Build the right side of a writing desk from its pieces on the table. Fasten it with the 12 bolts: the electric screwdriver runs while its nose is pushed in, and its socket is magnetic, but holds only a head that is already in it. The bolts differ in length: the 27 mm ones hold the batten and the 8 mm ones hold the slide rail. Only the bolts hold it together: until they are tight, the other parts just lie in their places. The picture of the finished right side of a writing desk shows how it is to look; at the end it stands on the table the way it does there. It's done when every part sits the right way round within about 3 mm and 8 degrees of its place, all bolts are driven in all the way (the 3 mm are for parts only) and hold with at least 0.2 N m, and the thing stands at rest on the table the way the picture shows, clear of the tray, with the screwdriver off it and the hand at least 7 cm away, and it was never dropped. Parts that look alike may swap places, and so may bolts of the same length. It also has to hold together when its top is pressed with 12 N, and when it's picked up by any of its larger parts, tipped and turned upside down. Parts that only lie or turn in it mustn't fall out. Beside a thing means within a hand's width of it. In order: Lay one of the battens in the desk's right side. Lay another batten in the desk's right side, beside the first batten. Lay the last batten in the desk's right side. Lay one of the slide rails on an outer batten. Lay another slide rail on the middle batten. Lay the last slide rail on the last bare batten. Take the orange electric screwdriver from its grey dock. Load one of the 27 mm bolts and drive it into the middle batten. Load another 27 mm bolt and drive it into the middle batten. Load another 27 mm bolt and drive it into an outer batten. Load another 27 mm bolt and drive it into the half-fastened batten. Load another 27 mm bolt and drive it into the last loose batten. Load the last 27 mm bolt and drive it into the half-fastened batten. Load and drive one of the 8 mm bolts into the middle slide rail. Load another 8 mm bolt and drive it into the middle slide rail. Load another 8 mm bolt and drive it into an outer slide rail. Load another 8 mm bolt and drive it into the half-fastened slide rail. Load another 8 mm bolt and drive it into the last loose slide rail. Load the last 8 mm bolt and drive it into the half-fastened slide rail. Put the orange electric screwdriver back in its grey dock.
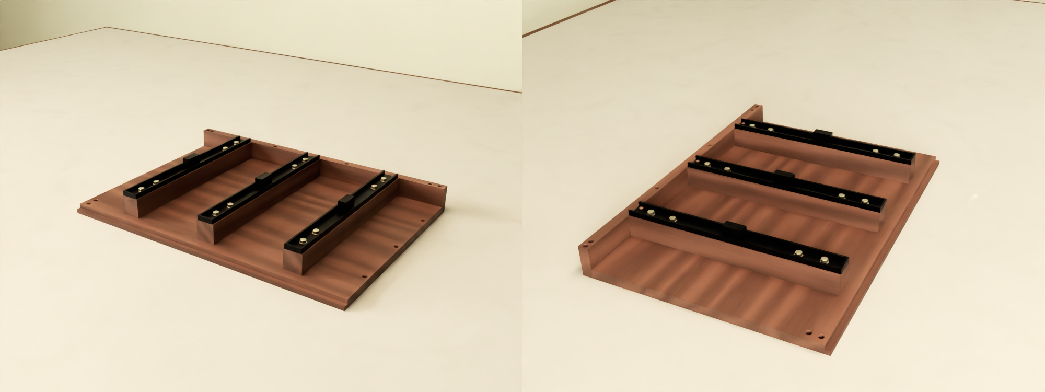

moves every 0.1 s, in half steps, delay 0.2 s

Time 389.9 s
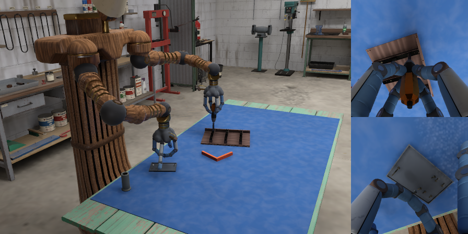C519 R479698660500600500402500521000t500494661i631500670m500508661r367500668e429601572 L559668766501600498475502597024t500521679i521500678m499476679r478500678e510592860

Lt502474484r530500481
Lt502474484i470502482
Lt502474484
Lt502474484i470501482m500538474
Lt502474484
Lt502474484
Lt502474484
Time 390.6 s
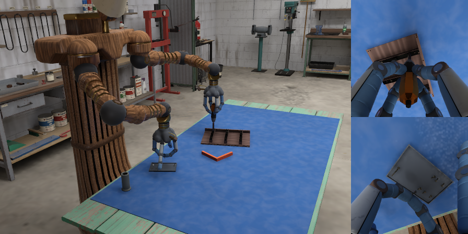C519 R479698660500600500402500521000t500494661i631500670m500508661r367500668e429601572 L559668766501600498475502597024t500521679i522500678m501477679r479499678e510592860

Lt502474484
Lt502474484
Lt502474484
Lt502474484
Lt502474484r530501481
Lt502474484
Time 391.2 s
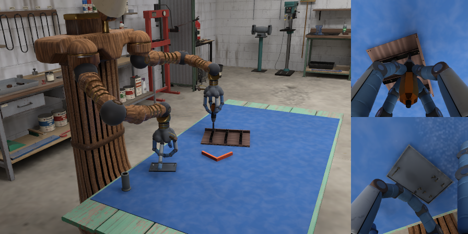C519 R479698660500600500402500521000t500494661i631500670m500508661r367500668e429601572 L559668766501600498475502597024t500521679i522500678m501477679r479499678e510592860

Lt502474484m500538474
Lt502474484
Lt502474484i470501482
Lt502474484m500538474
Lt502474484
Lt502474484
Lt502474484
